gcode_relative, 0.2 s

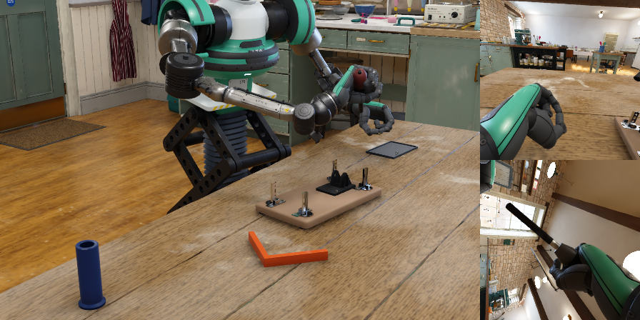R 661 -49 281, 72 69 1, -52 53 67, 0, tips 35 63 103, 20 37 70, 5 35 70, -9 31 66, -21 29 64. L 519 115 99, 59 -45 -67, -78 -55 -31, 0, tips 18 -41 106, 19 -54 108, 7 -44 68, -10 -41 61, -22 -40 55. Base. Camera 1612 -1289 594, -73 60 -31, 64 77 -1

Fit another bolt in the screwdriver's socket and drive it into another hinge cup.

T1 G91 G1 X3.6 Y-29.3 Z6.2 A-1.6 B2.9 C-1.9 S0.0
T2 G91 G1 X-0.1 Y2.9 Z-9.8 A4.7 B2.9 C-5.7 S0.1
